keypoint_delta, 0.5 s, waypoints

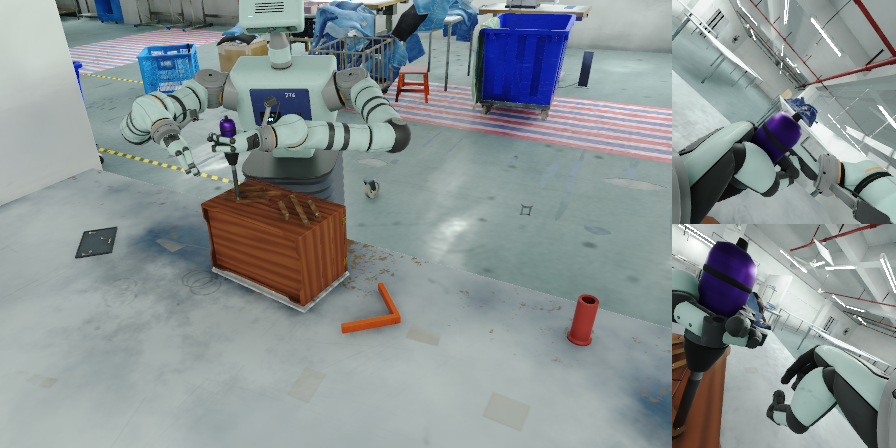R -325 459 1053, 43 88 -19, 25 -32 -91, 4, tips 15 27 91, 15 52 92, 5 36 62. L -305 393 1116, -99 -6 12, 12 -3 99, 0, tips 11 -37 96, 17 -26 97, 5 -37 68. Base. Camera 750, -2 49 87, 100 4 0

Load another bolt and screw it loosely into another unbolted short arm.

R500500500501499496499502504t500500500i500500500m500500500 L504504497501501500501501500t514484493i503516488m500500494 B500500500
